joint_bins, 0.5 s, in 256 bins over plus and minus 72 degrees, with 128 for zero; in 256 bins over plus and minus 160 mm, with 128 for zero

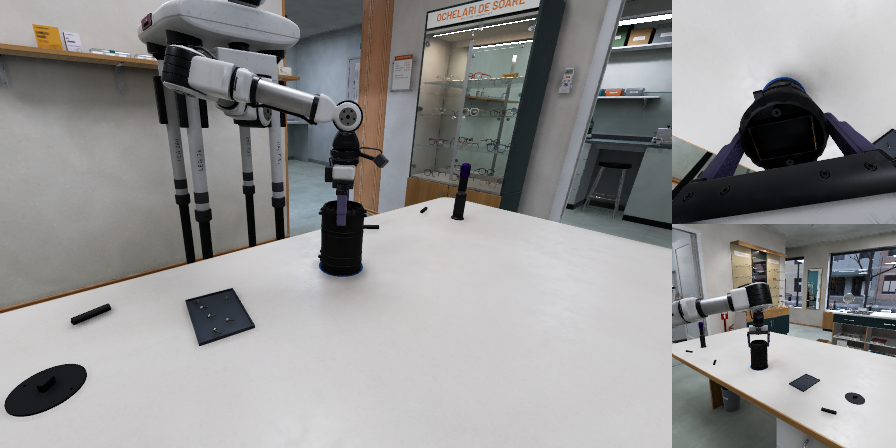R joints 54 103 -100 108 -80 77 6, 721 -15 145, 0 0 -100, 70 -71 0, 104. Torso joints 653. Base. Camera 1261 -509 377, -71 62 -34, 65 76 3

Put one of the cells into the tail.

128 128 128 128 128 128 128 255 128 128 128 128
